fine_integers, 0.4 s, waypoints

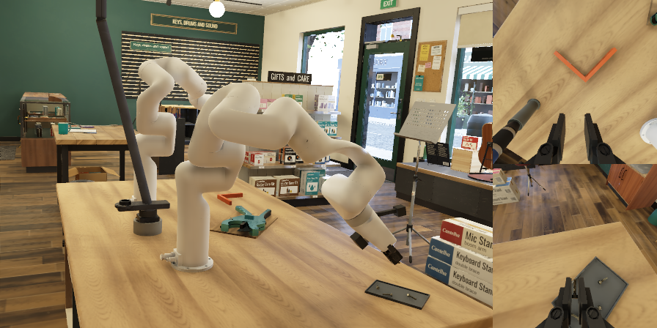R 524 -651 862, 68 -16 -71, -22 -97 0, 8. L 431 431 963, 0 0 -100, -69 -72 0, 26. Camera -349 -1552 1293, 42 89 -17, 91 -41 6
52406,-65135,86228,28131,-3189,11542,834,43145,43070,96287,-29124,11724,-70,2620

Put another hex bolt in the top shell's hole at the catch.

52546,-65057,91012,28147,-3170,11558,631,43148,43075,96286,-29126,11732,-70,2619
